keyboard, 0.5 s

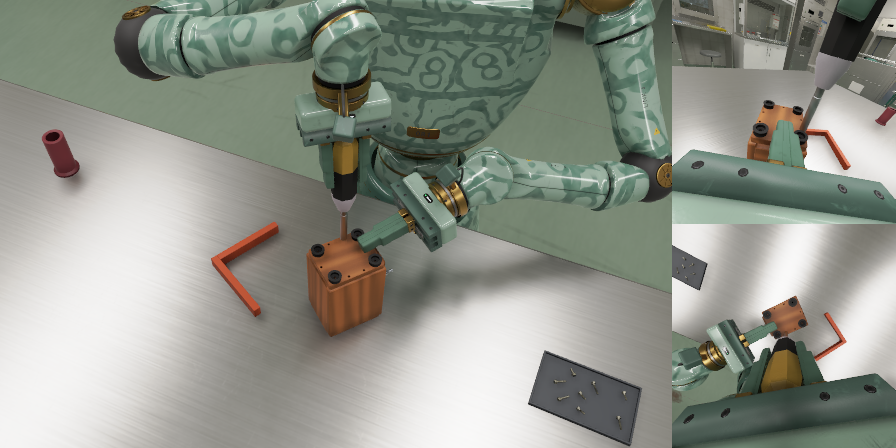R 14 645 608, 4 99 -13, -97 0 -25, 33. L 48 776 595, -87 21 -45, -45 1 89, 0. Base. Camera 933, 0 78 63, 100 0 0

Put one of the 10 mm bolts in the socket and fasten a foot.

R> d1 r32 x33 L> d5 r18 w3
